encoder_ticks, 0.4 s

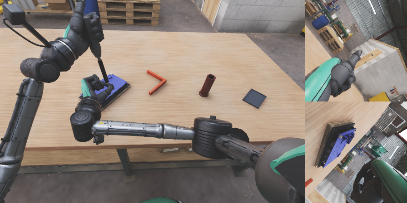R joints 50 10 -73 95 -37 -88 -15, 561 -10 153, 66 -75 -8, 73 66 -18, 0, tips 18 40 106, 19 54 107, 6 45 63, -10 43 56, -22 42 51. L joints 37 12 -26 105 46 -29 80, 589 -49 358, 16 -98 16, -99 -16 0, 0, tips 67 -95 80, 21 -39 73, 5 -33 69, -11 -32 67, -29 -43 74. Torso joints 230. Base. Head -18 42. Camera 140 -26 517, 61 -23 -76, -31 -95 4
2617,2156,1221,3131,1632,1047,1881,0,18,40,106,19,54,107,6,45,63,-10,43,56,-22,42,51,2469,2189,1756,3248,2573,1720,2957,0,67,-95,80,21,-39,73,5,-33,69,-11,-32,67,-29,-43,74,230,0,0,2048,1842,2525

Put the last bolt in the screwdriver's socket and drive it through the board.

2605,2139,1283,3154,1708,1031,1872,0,19,53,97,22,42,98,6,45,63,-11,44,55,-21,42,52,2470,2189,1757,3250,2570,1713,2959,0,65,-95,80,22,-39,70,6,-36,64,-11,-34,63,-29,-43,72,230,0,0,2048,1842,2525
